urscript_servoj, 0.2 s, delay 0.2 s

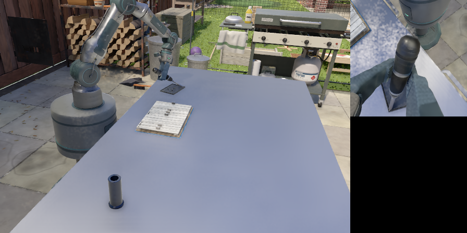R joints -54 30 100 -10 73 23, 333 345 66, -10 -40 -91, -59 76 -27, 26. Torso joints 6. Base. Camera 831 -1269 668, -21 87 -45, 97 26 4
servoj([-0.9364, 0.5210, 1.7507, -0.1716, 1.2666, 0.4009])
rq_move(180)
set_torso([0.006])
set_base([0.000, 0.000, 0.0000])

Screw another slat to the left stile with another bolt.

servoj([-1.0214, 0.5678, 1.7334, -0.3479, 1.3494, 0.4600])
rq_move(255)
